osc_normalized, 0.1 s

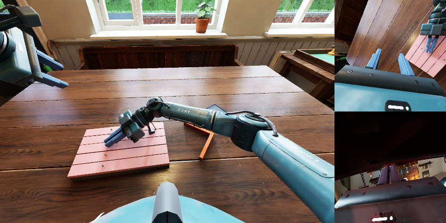R 388 205 55, -46 80 -38, -87 -50 0, 6. L 452 298 277, 63 -11 -77, -74 -38 -56, 48. Base. Head 0 42. Camera 113 0 448, 74 0 -67, 0 -100 0

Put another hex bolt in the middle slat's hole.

[0.000, 0.000, 0.000, 0.000, 0.000, 0.000, 1.00, 0.000, 0.000, 0.000, 0.000, 0.000, 0.000, 0.12, 0.000, 0.000, 0.000, 0.000, 0.000]
